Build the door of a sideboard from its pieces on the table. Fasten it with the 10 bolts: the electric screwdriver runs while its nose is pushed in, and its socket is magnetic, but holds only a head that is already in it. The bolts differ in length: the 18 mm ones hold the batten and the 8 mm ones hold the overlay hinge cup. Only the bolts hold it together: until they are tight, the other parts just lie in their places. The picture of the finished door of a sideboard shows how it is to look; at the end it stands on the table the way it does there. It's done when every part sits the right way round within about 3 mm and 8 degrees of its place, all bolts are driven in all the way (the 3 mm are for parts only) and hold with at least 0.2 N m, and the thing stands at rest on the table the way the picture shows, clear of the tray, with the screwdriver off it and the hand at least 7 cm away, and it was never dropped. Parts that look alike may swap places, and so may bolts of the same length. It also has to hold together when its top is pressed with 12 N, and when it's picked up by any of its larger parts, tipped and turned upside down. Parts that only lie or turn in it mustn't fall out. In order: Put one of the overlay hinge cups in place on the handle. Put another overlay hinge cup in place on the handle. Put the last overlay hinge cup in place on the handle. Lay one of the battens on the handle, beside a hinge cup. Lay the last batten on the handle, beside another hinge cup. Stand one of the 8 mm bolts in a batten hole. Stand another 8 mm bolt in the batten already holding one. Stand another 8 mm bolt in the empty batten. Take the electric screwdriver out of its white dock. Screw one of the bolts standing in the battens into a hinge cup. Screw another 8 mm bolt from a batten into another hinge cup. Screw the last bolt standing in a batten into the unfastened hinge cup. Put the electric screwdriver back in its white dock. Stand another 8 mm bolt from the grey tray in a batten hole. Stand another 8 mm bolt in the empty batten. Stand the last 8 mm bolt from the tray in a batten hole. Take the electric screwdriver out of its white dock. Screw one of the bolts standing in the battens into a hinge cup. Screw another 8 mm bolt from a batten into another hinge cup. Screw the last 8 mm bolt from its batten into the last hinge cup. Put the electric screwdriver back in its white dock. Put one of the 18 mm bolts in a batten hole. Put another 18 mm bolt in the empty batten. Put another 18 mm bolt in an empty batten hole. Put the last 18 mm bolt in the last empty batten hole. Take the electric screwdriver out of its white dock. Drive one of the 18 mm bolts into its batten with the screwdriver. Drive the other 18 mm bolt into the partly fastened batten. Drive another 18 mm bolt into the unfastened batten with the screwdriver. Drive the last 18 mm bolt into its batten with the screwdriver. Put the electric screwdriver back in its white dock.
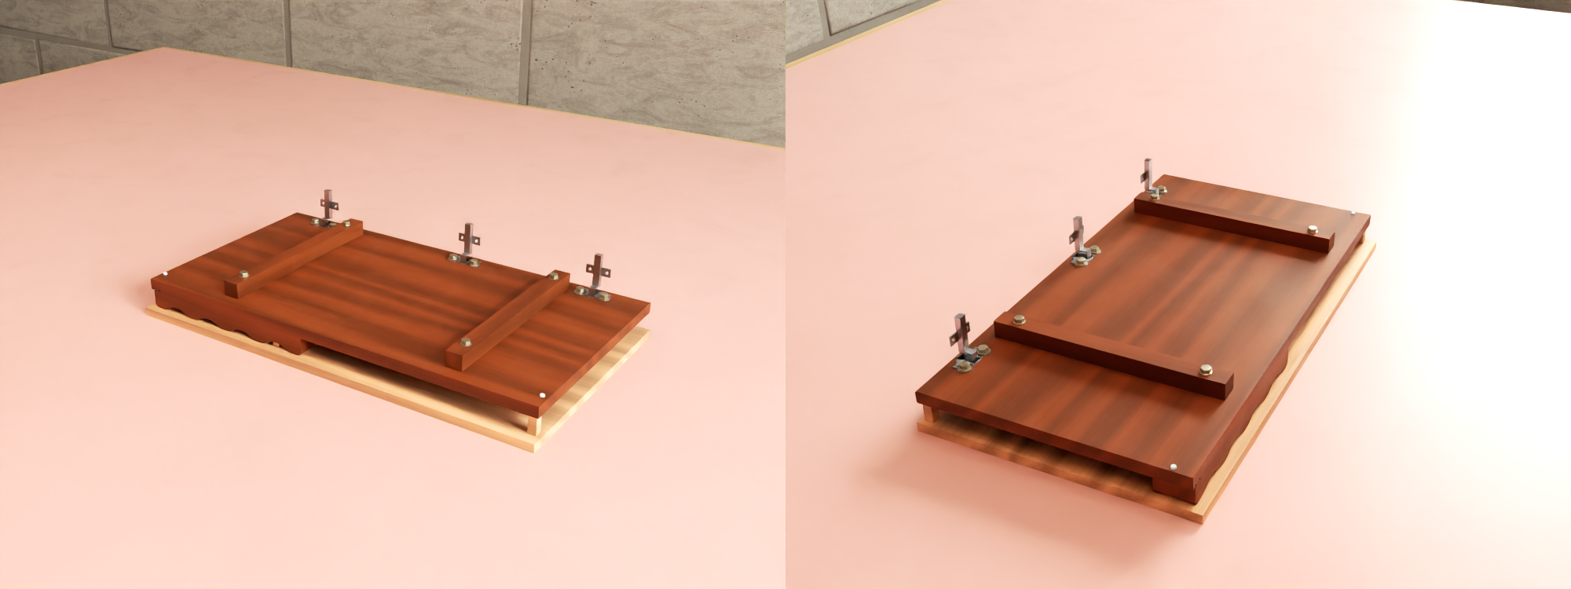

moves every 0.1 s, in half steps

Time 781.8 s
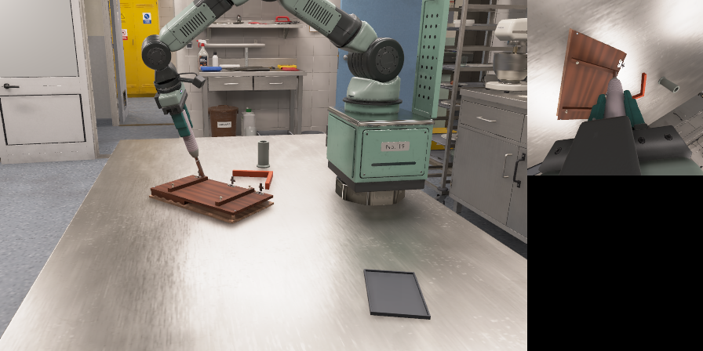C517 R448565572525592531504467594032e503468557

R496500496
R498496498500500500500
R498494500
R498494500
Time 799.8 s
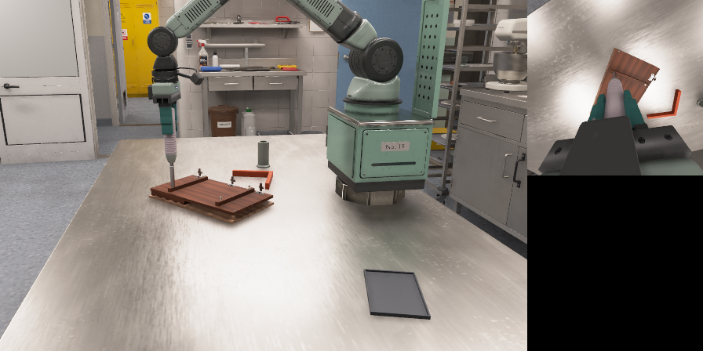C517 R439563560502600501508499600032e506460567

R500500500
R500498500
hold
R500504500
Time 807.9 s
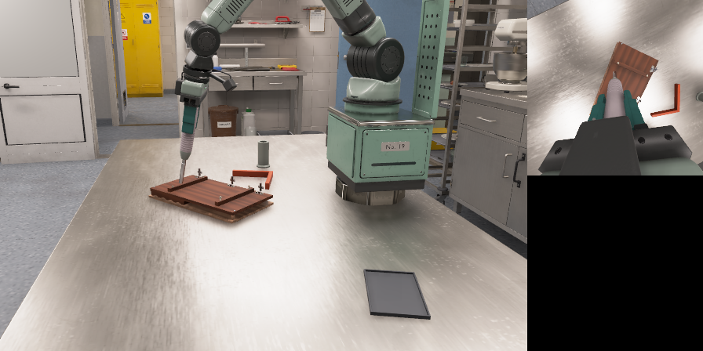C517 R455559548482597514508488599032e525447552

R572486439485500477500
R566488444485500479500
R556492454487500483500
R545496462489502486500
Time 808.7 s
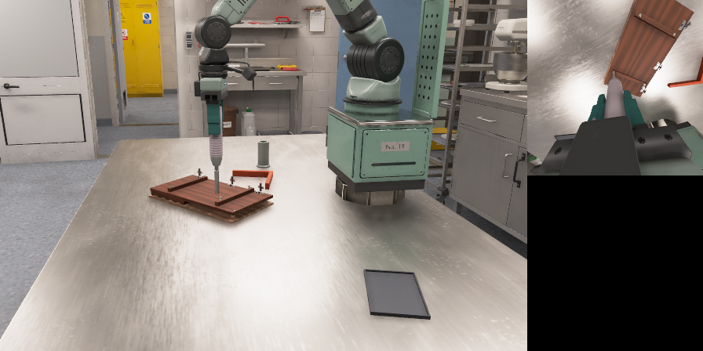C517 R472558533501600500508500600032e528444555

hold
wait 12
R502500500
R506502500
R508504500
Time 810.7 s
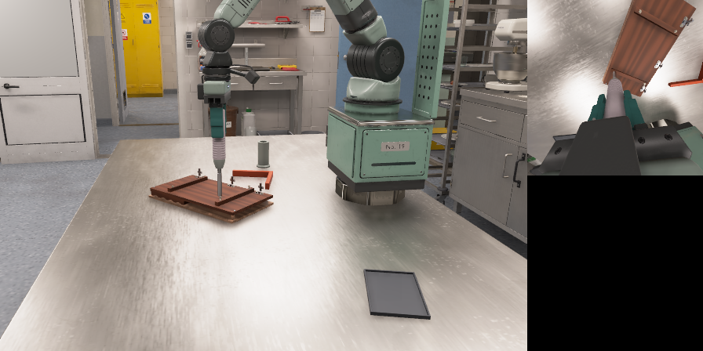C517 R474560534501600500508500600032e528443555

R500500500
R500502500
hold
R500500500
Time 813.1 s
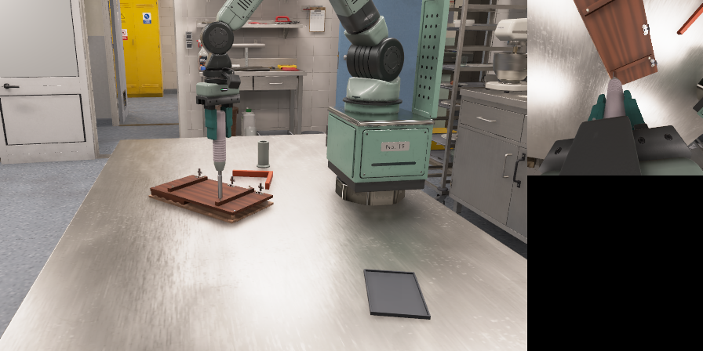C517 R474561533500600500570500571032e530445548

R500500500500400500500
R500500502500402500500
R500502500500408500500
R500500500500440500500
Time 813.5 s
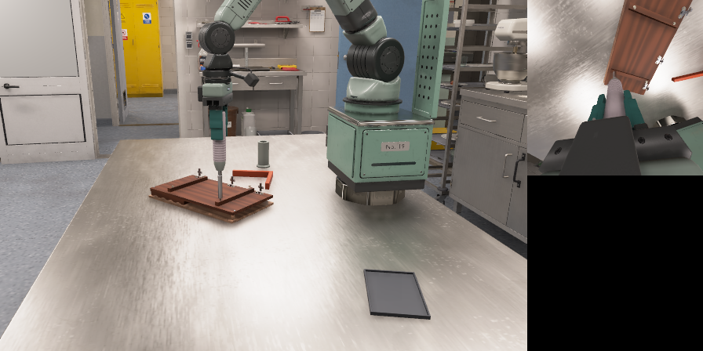C517 R474561533501600500512500599032e527444554

R500500500500476500500
hold
hold
hold
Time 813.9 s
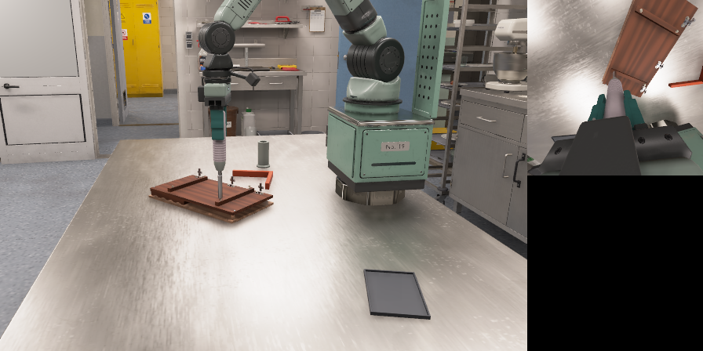C517 R474561533501600500507500600032e527444555

hold
hold
hold
hold
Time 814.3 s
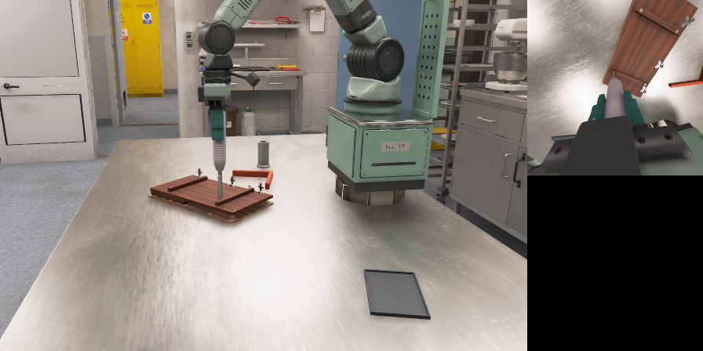C517 R474561533501600500507500600032e527444555

hold
hold
R500502500
R500504500
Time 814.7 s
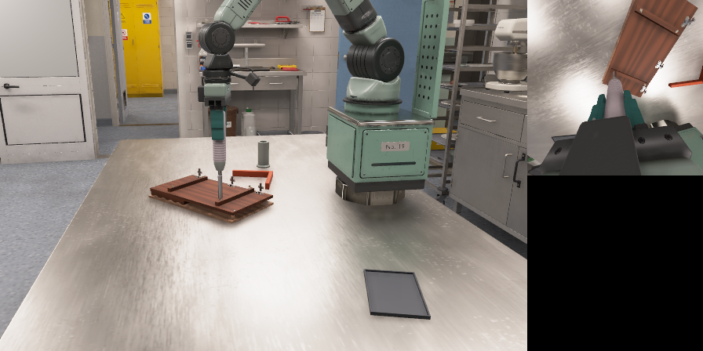C517 R474561533501600500507500600032e527444555

R498506500
R498508500
hold
hold
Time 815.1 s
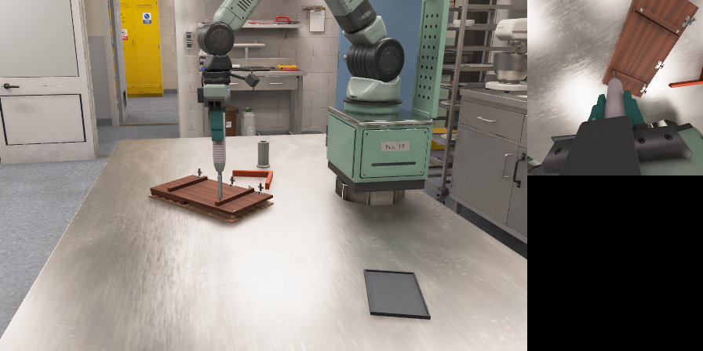C517 R474562533501600500507500600032e527444554

hold
hold
R500506500
hold
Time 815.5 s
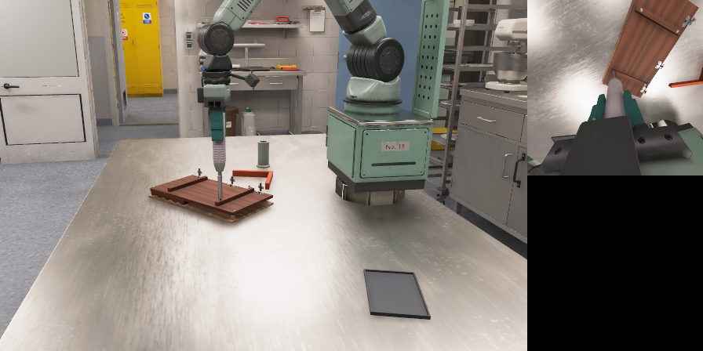C517 R474562533501600500507500600032e527444554

hold
hold
hold
hold
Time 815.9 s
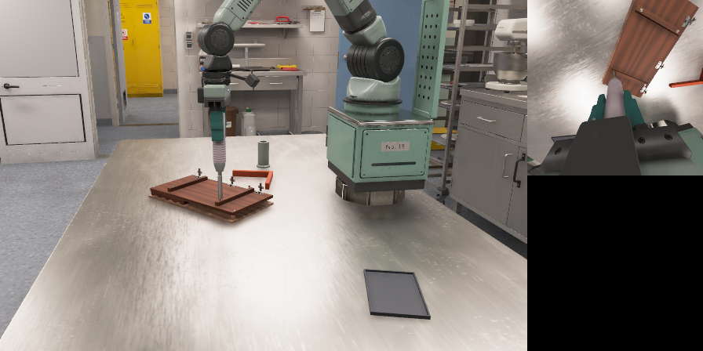C517 R474562533501600500507500600032e527444554

R500506500
hold
hold
hold
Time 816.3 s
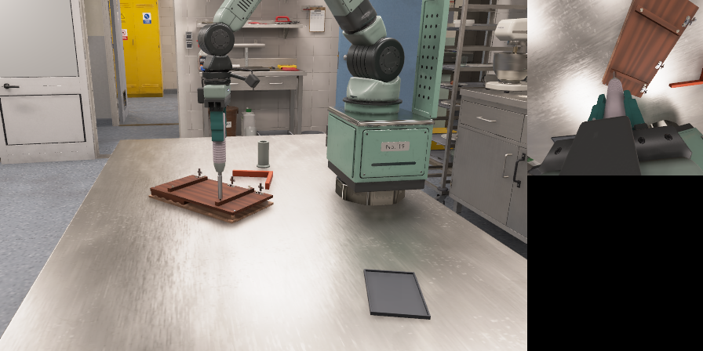C517 R474562533501600500507500600032e527445554

R500506500
hold
hold
hold
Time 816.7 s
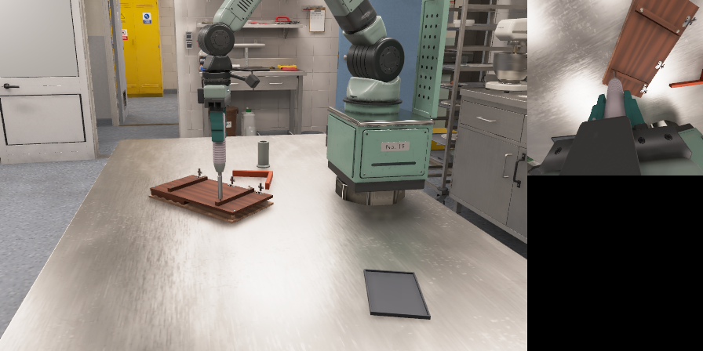C517 R474562533501600500507500600032e526445554

R500506500
hold
hold
hold
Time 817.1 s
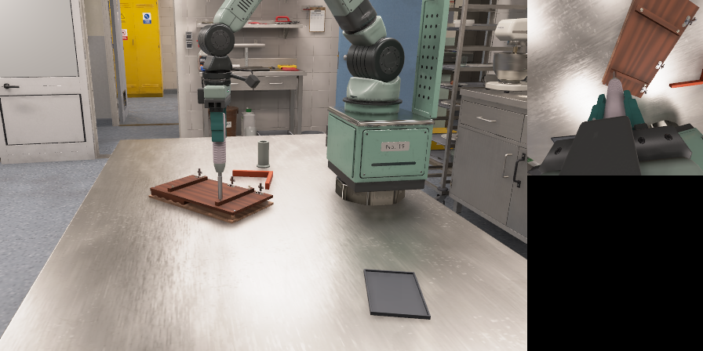C517 R474562533501600500507500600032e526445554

hold
R500506500
hold
hold
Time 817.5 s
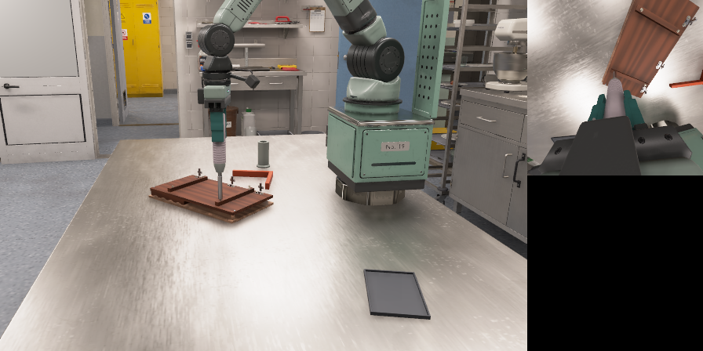C517 R474562533501600500507500600032e526445554

R500506500
hold
hold
R500506500
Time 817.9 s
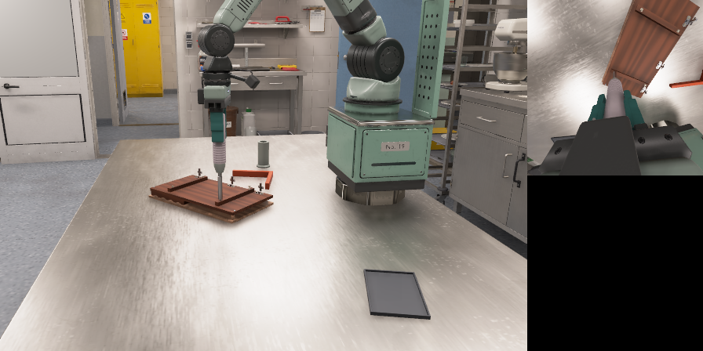C517 R474562533501600500507500600032e526445554

hold
hold
hold
R500506500
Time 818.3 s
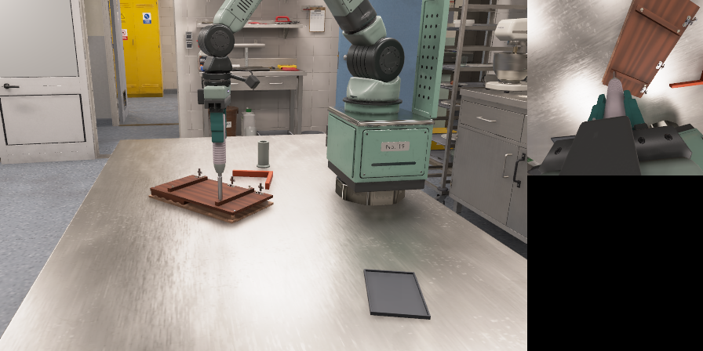C517 R474562533501600500507500600032e526445554

hold
hold
hold
hold
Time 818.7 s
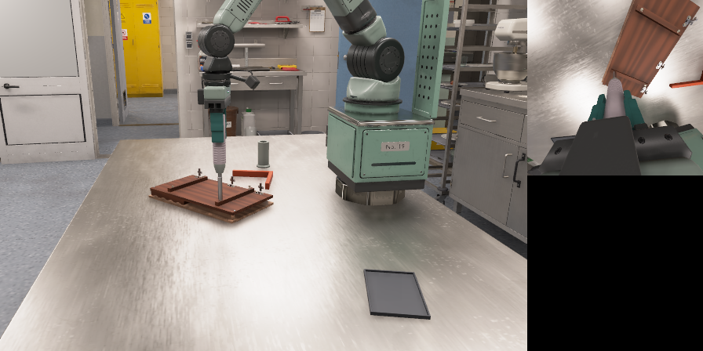C517 R474563533501600500507500600032e526445554

R500506500
hold
hold
hold
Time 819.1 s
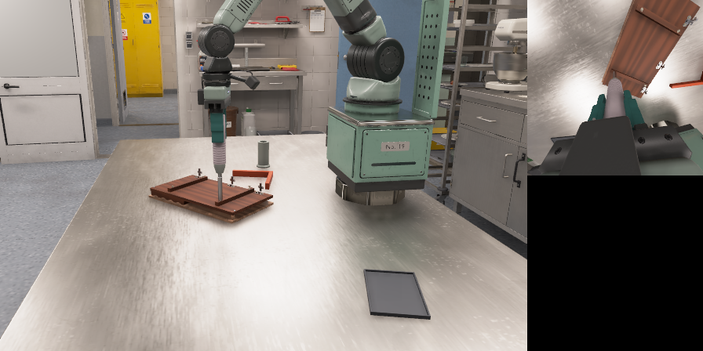C517 R474563533501600500507500600032e526445554

R500506500
hold
hold
hold
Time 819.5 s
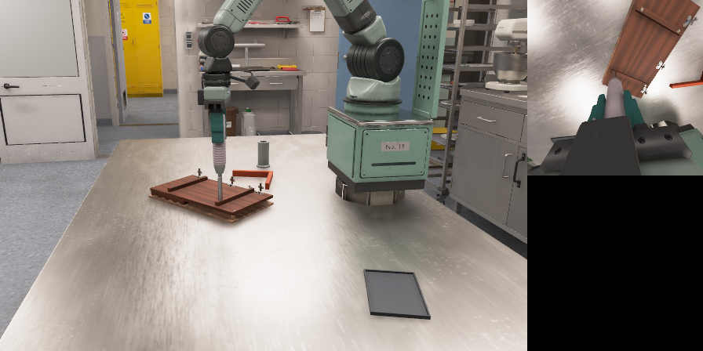C517 R474563533501600500507500600032e526445554

R500506500
hold
hold
hold
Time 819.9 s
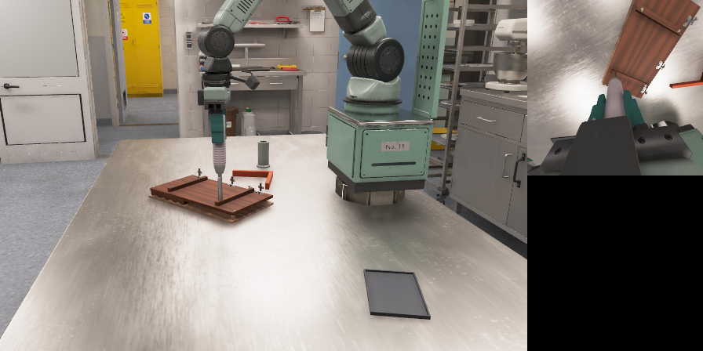C517 R474563533501600500507500600032e526445554

hold
R500506500
hold
hold
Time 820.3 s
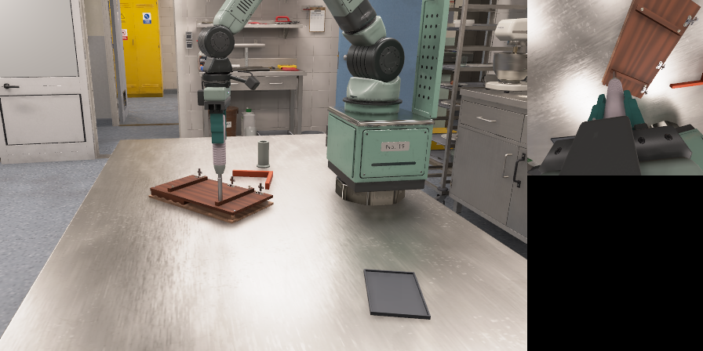C517 R474563533501600500507500600032e526445554

hold
hold
hold
hold
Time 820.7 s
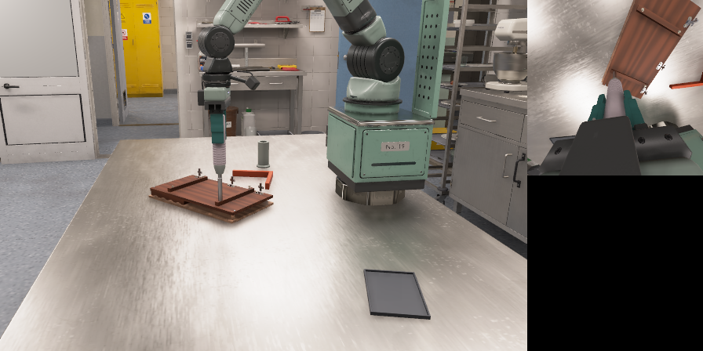C517 R474563533501600500507500600032e526445554

hold
hold
R500504500
R500502500
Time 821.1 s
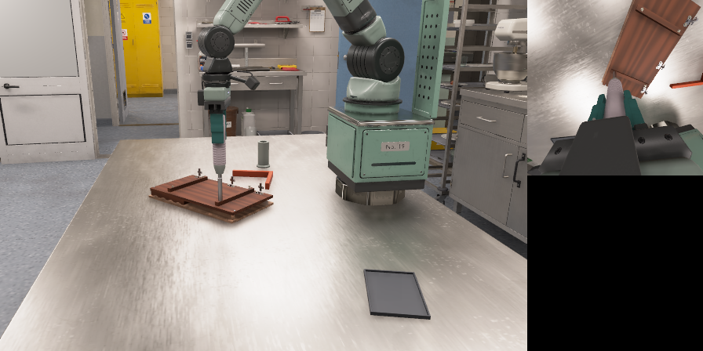C517 R474563533501600500507500600032e526445554

R500500500
hold
R500504500
R500508500
R500508500
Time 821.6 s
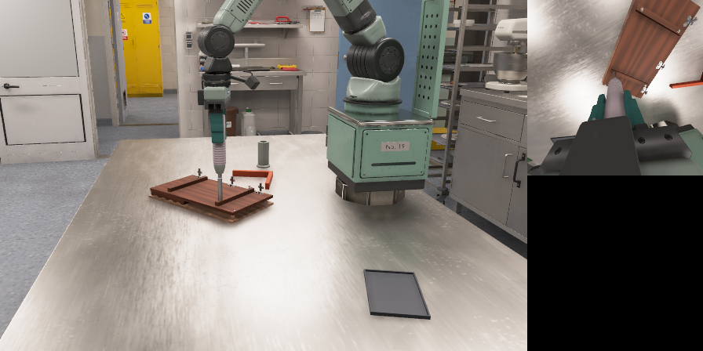C517 R474563533501600500507500600032e526445554

hold
hold
hold
hold
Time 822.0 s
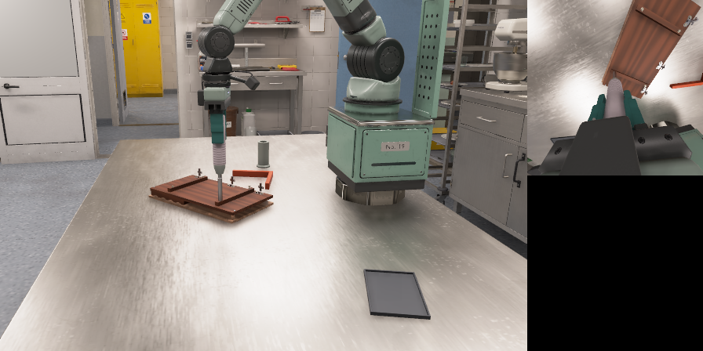C517 R474563533501600500507500600032e526445554

R502506500
hold
R500506502
hold
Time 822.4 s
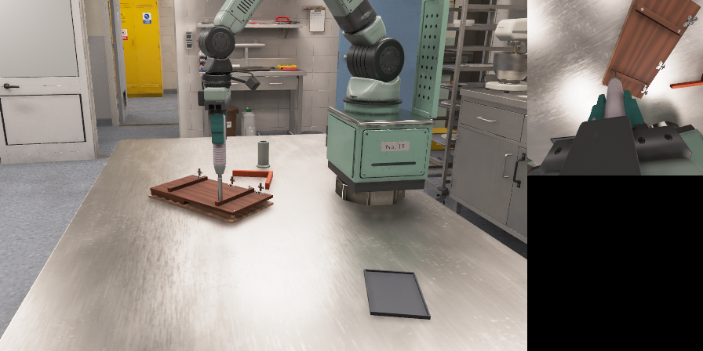C517 R474563533501600500507500600032e526445554

hold
R500504500
hold
hold
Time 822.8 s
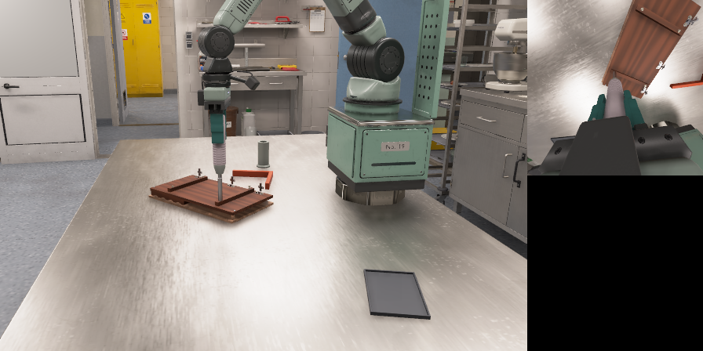C517 R474563533501600500507500600032e526445554

hold
hold
hold
R500504500
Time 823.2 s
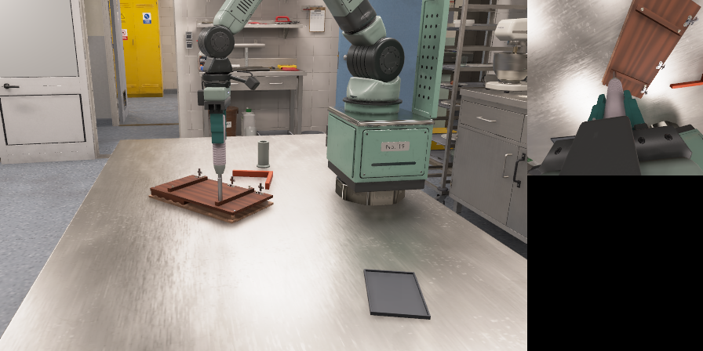C517 R474563533501600500507500600032e526445554

R500500500
R502498504498502502500
R506500508494502506500
R513502517490500510500
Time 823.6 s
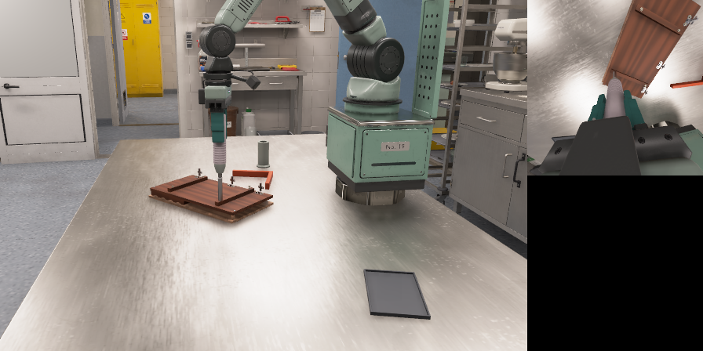C517 R475563534500600498508502600032e527444555

R517502523483500513500
R521504529479500515500
R523506531477500515500
R523508531479500517500
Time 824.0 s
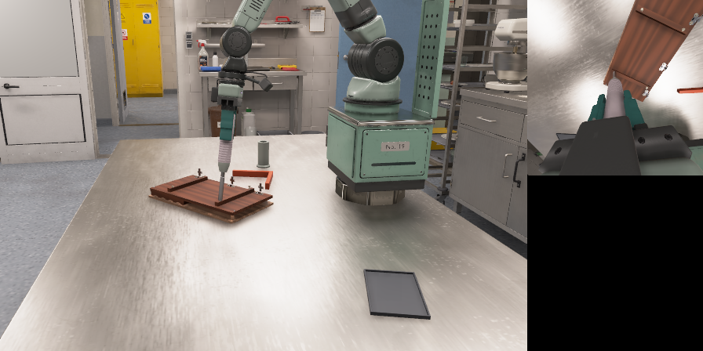C517 R479563540489598484506517598032e529439567

R523510529479500515500
R519510527483500513500
R519510525486500511500
R513506519490500508500
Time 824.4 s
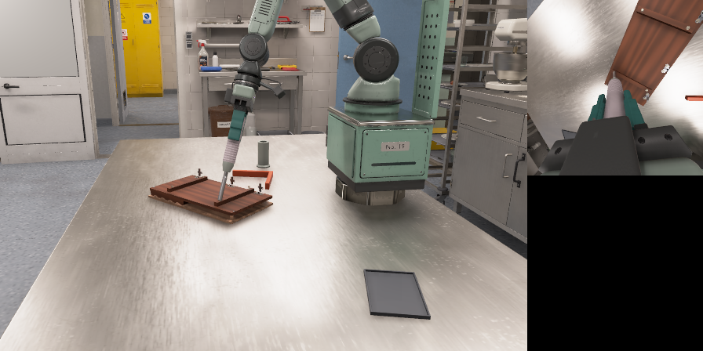C517 R483565545477593470503532595032e527439587

R510500512
R504496506500500500500
R502492500
hold
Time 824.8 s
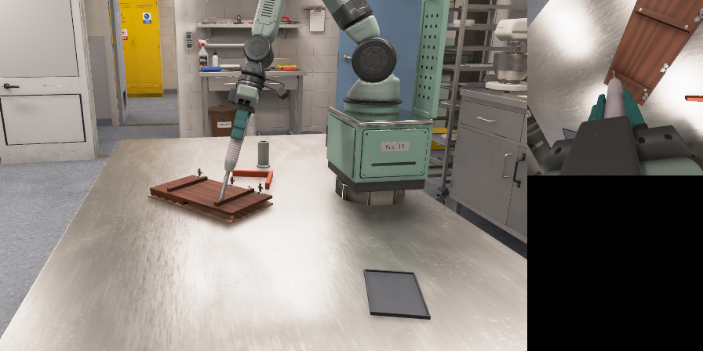C517 R484565546476592468503533594032e528440591

R500496500
hold
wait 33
R498496500
R498490498
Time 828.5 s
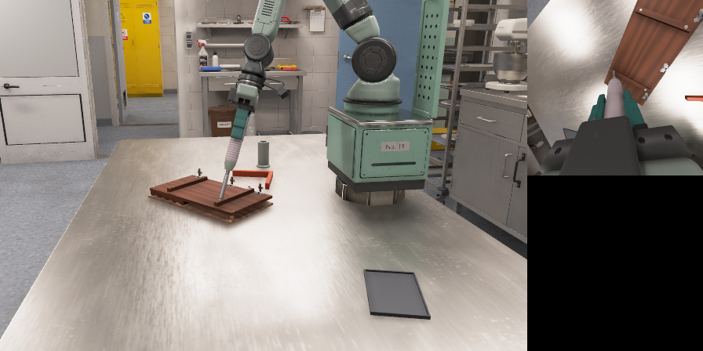C517 R484564546476592468503533594032e528439591

R494484494504500496500
R489476486512500490500
R487472485517500487500
R500476502517500487500
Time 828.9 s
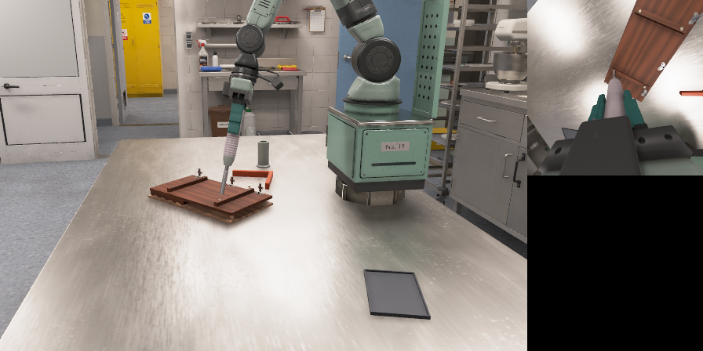C517 R482560544483596476505525597032e532436579

R513484524519502487500
R523488539521502487500
R526488543521500485500
R525490541521500485500
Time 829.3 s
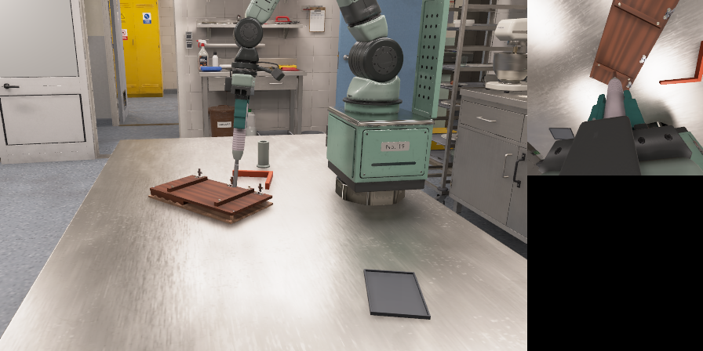C517 R487558552493599490508511599032e537434572

R521490537519500485500
R517494529514500489500
R513498521510500492500
R508504510
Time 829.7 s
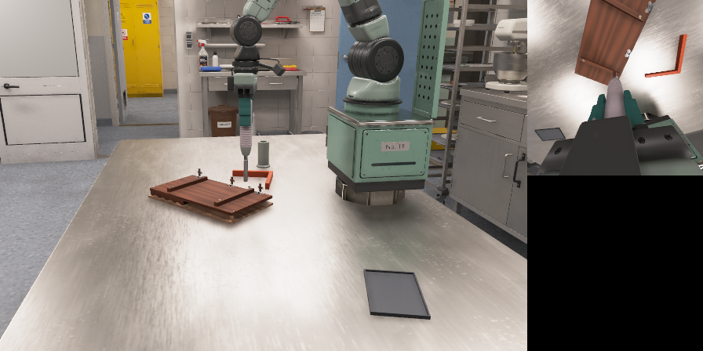C517 R490557557500600499508501600032e539434569

R502506504
R500504500
hold
hold
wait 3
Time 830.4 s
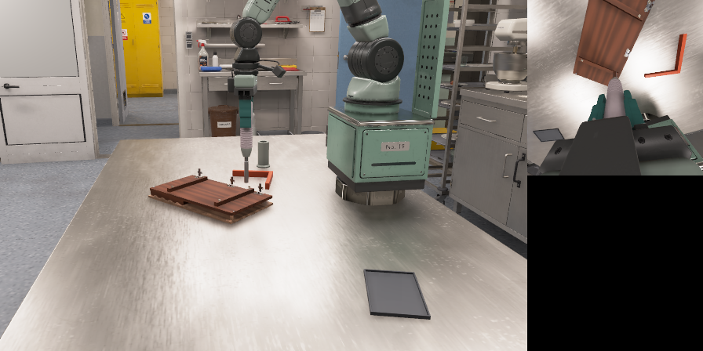C517 R490558557500600499508501600032e538434569

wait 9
R504500498
R508504496
R508504496
R508504498
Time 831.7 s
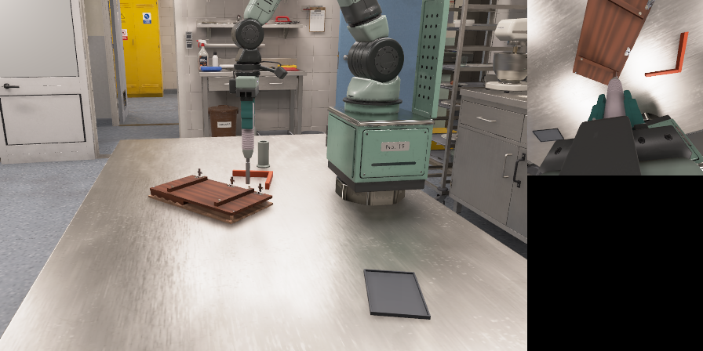C517 R491559557500600499508501600032e538434569

R506504498
R504504498
hold
R500500500
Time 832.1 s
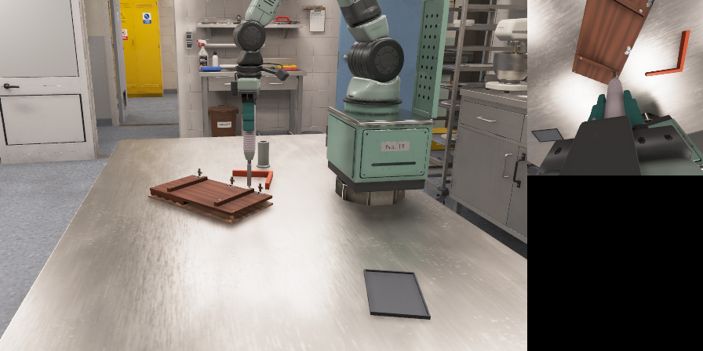C517 R492560556500600499508501600032e537434568

R500500502
R500502502
hold
R500498500
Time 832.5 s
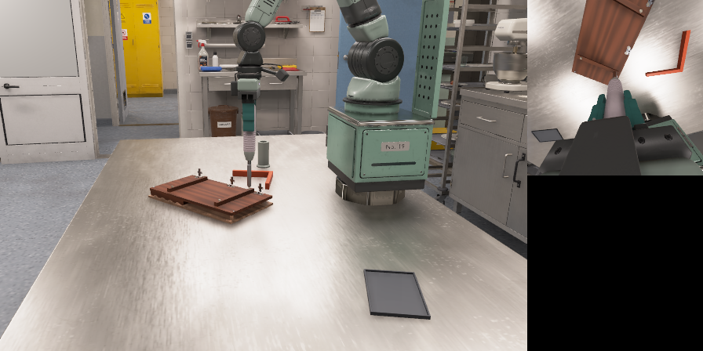C517 R492560557500600499508501600032e537435568

hold
hold
hold
hold
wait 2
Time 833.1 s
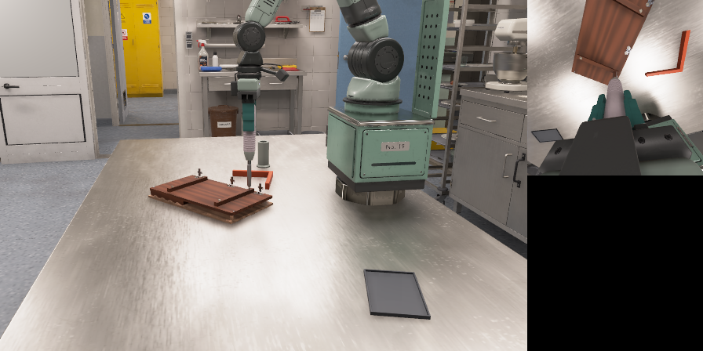C517 R492560557500600499508501600032e537435568

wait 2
R500500500502510500500
R500500500502546498500
R500502500500580498500
R500502500500594500500
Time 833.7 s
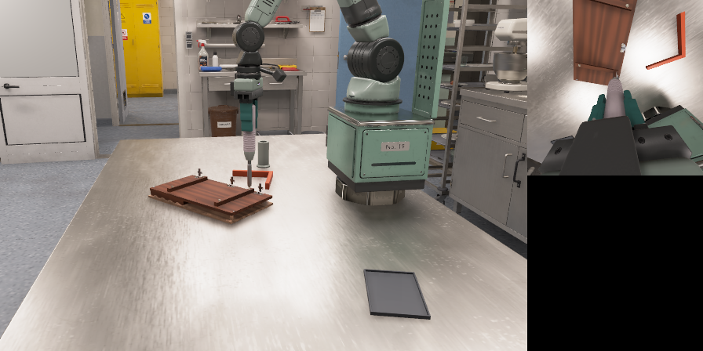C517 R492560557501600500536500593032e537435566

R502500500500598500500
R502500500500600500500
R500500500500598500500
R498500500500562500500
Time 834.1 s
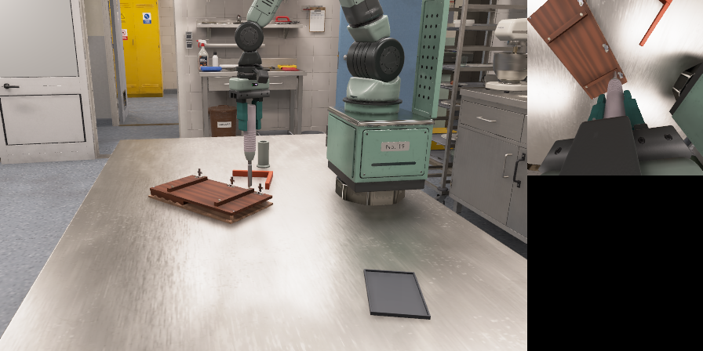C517 R492560556500600499588500548032e539435562

R500500500500490500500
R500500500500428500500
R500500500500406500500
R500500500500402500500
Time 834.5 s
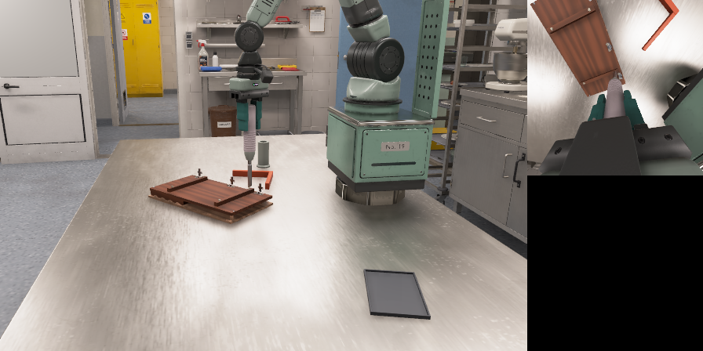C517 R492560556501600499569500573032e538435564

R500500500500402500500
R500500500500402500500
R500500500500426500500
R500500500500462500500
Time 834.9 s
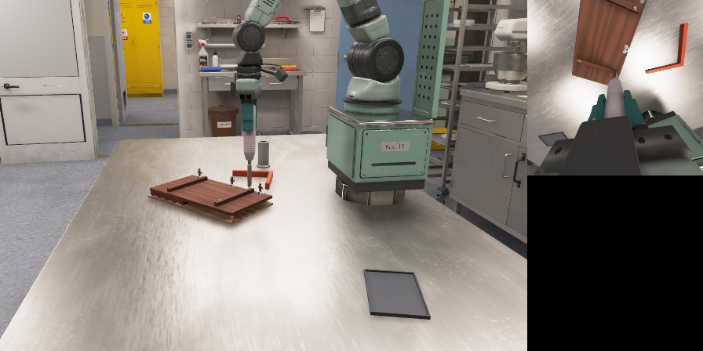C517 R492560556501600500512500599032e537435568

hold
hold
hold
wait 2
R500500500500496500500
